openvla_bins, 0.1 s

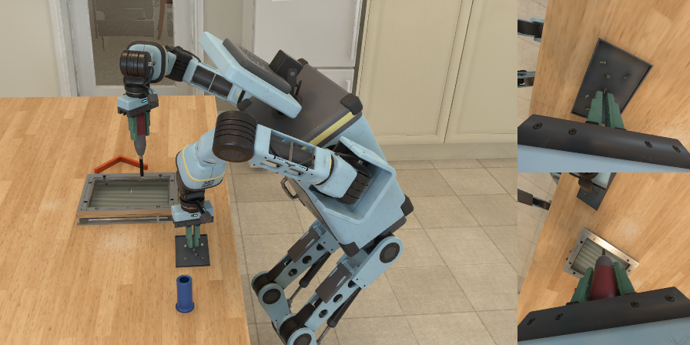R -340 -111 1721, -4 88 48, -61 36 -70, 35. L -190 201 1735, -4 88 48, -95 12 -30, 7. Base. Camera 1043, 4 -88 -48

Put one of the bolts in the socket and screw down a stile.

128 128 128 128 128 128 57 128 130 129 128 130 129 20 128 128 128
